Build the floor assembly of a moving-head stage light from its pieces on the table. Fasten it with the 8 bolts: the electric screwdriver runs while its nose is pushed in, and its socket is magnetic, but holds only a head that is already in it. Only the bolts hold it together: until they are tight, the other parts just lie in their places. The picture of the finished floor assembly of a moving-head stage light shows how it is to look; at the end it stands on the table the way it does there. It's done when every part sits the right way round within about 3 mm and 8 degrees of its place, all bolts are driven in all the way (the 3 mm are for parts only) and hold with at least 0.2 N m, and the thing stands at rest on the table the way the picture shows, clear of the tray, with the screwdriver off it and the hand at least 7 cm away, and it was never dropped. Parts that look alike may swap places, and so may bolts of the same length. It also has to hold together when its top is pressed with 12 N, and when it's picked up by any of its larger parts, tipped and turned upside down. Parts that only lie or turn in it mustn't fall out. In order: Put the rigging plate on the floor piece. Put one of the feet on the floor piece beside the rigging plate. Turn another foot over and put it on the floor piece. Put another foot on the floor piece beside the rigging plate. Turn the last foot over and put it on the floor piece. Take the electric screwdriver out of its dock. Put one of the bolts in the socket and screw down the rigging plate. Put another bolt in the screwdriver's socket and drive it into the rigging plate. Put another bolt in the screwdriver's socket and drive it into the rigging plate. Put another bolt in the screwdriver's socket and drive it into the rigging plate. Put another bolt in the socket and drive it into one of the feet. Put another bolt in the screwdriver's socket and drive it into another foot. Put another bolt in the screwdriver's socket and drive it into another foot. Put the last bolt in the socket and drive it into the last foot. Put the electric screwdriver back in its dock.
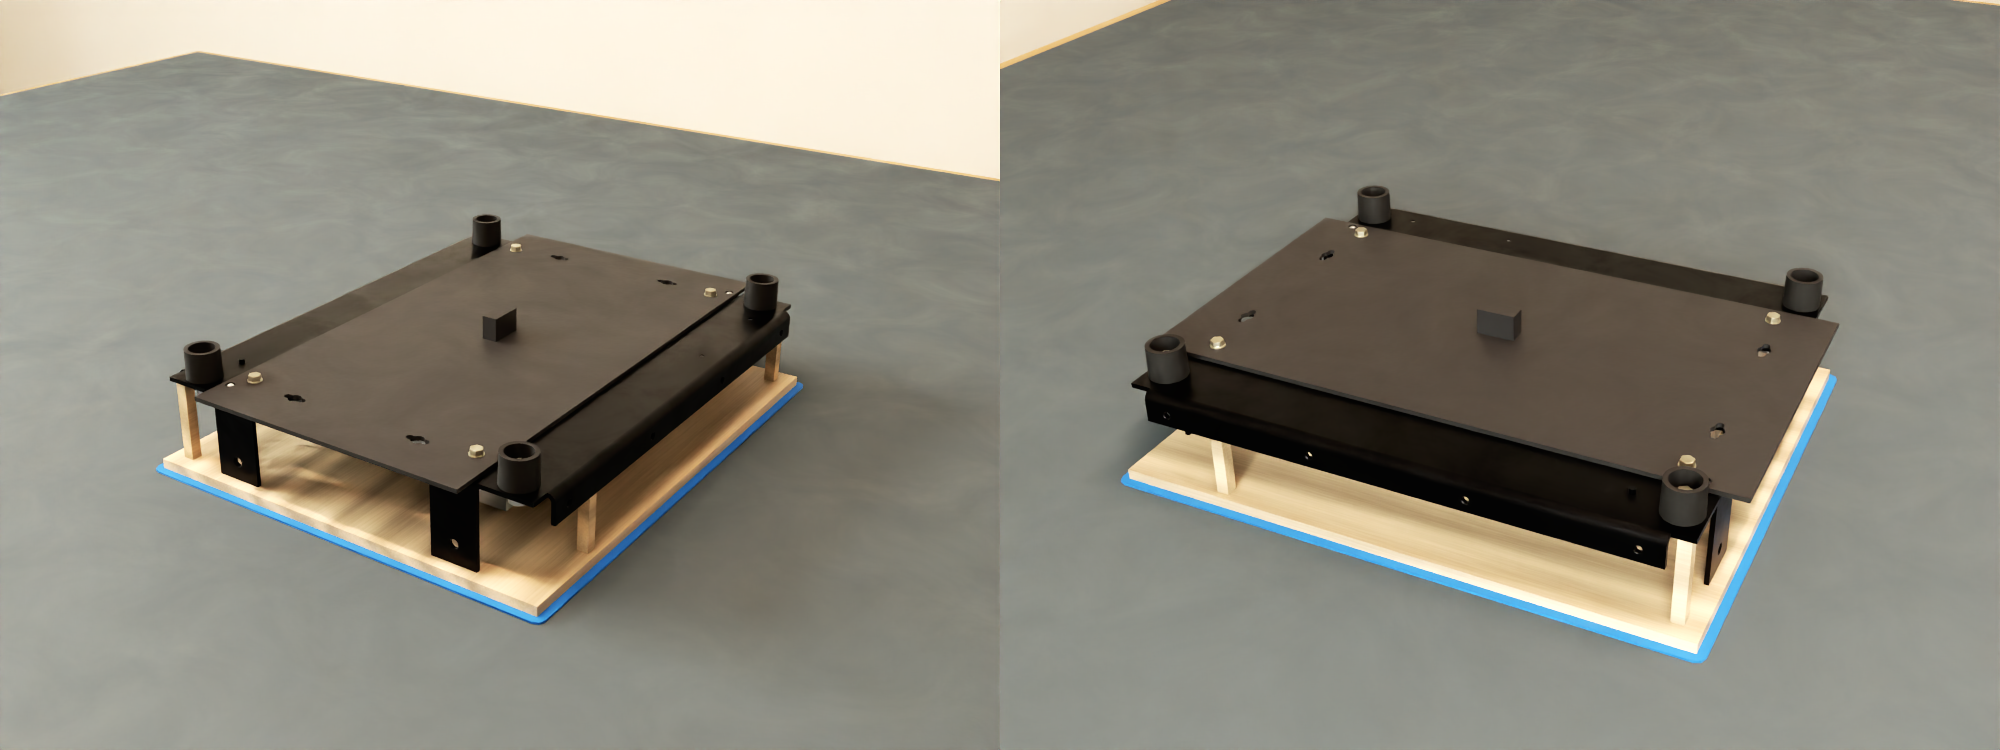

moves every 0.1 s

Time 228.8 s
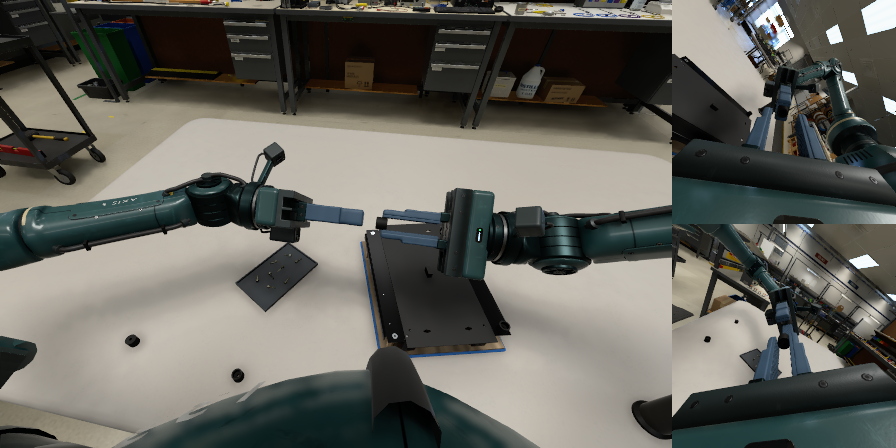C545 R517565319401499517513430570016e615516276 L511565320599499483487430430034e390558296 E510545

R500500500 L500500500
hold
hold
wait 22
L504501499
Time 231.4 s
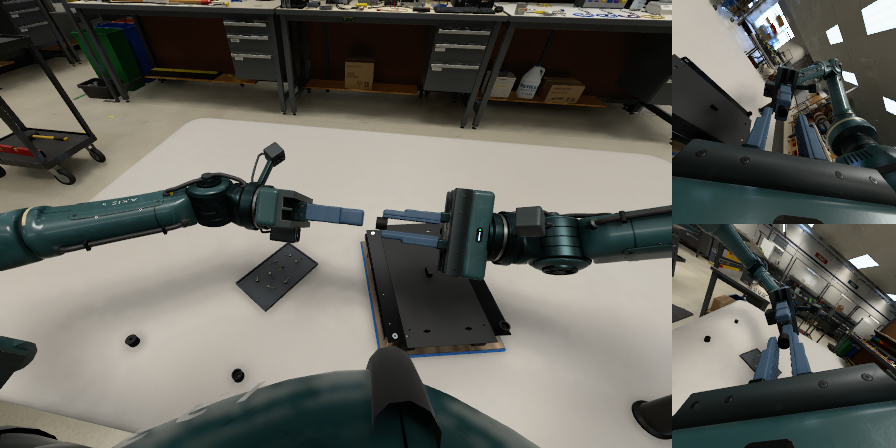C545 R517565319402500517512429570016e615516276 L512565320599499483487430430034e390558296 E510545

L507503499
L509503498
L509502497
L508501497
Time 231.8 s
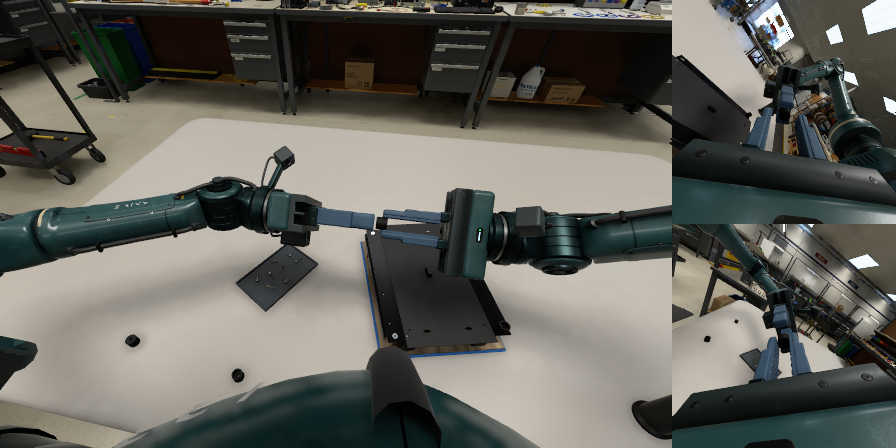C545 R517565319402500517513429570016e615515276 L515566319599499483487430430034e392559298 E510545

L507500498
L505500499
hold
hold
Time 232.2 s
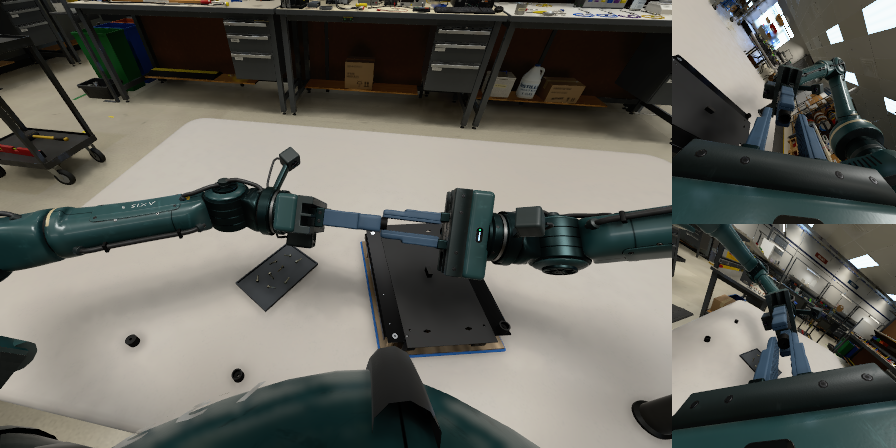C545 R517565319402500517513429570016e615515276 L517566319598499483487430430034e393560299 E510545

L499500501499500500475
hold
L500500500
hold
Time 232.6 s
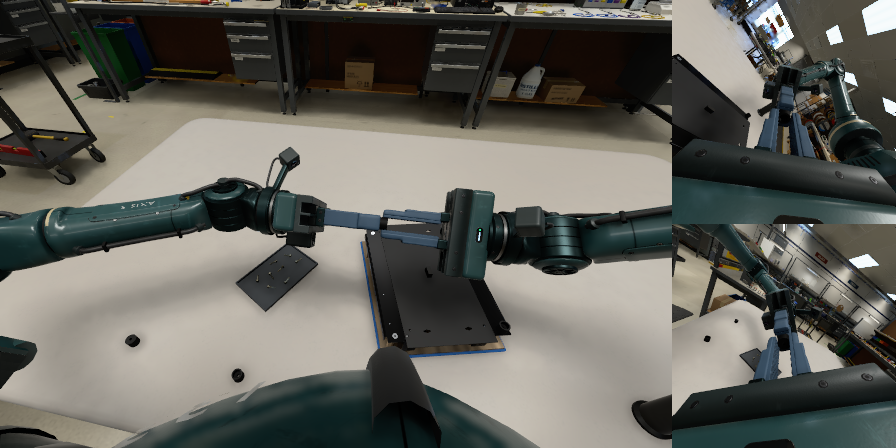C545 R517565320402500517512429570016e615516276 L517566319598499483487429431016e393560299 E510545

hold
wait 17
R500500500500500500515
R500500500500500500514
hold
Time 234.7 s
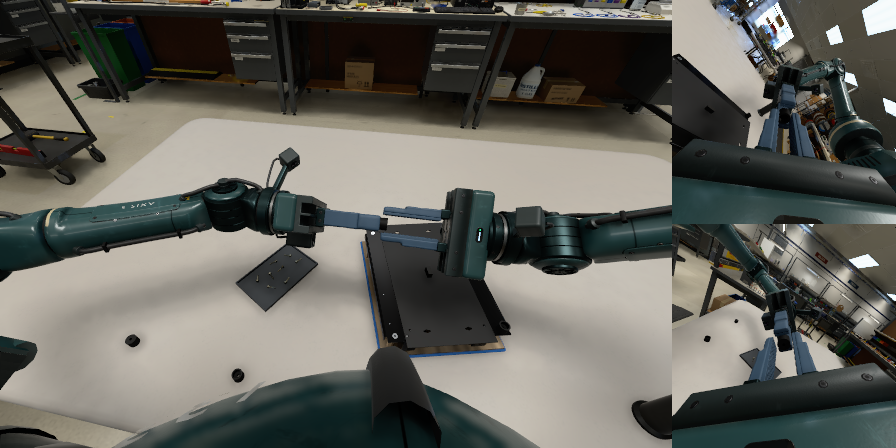C545 R517565320402500517512429570024e615515276 L517566319599499483487429431016e393560299 E510545

R500500500
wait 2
R502500500
R509500499
R514498498502500500500 L499500500
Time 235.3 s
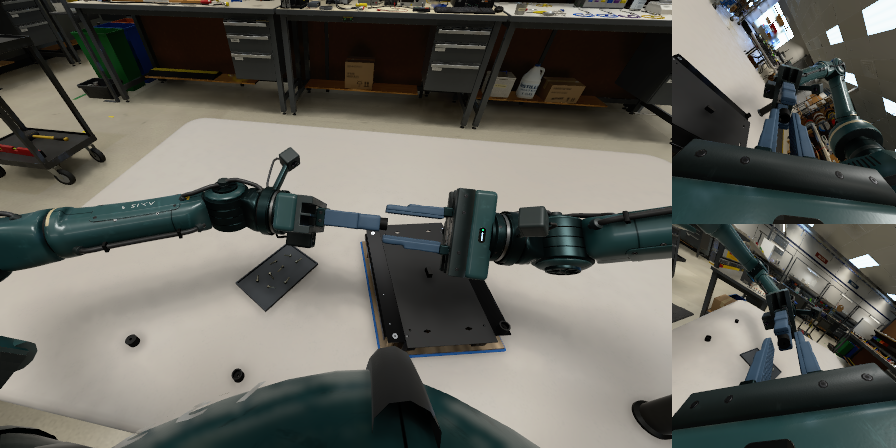C545 R519565319402500517512429570030e616515274 L517566319598499483487429431016e393560299 E510545

R512494498508499497500 L497500500
R506490498514499492500 L494500501501500501500
R502487499521499489500 L492503504501500502500
R502486499526498487500 L493507506502500503500
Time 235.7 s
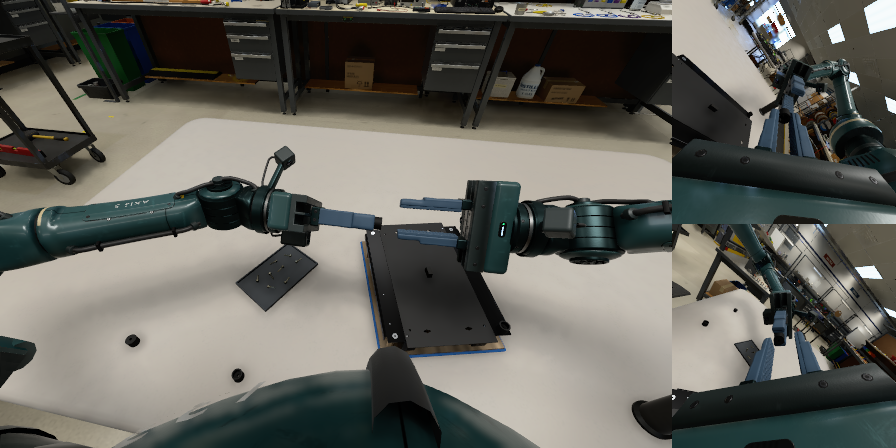C545 R522561318402506517504415553030e618510269 L515567320599501483488430430016e392559298 E510545

R504489500527497486500 L501512509504500506500
R507492500528496485500 L510516512506500510500
R509495499527494486500 L515520513507501512500
R510498497527493486500 L516522513508501513500
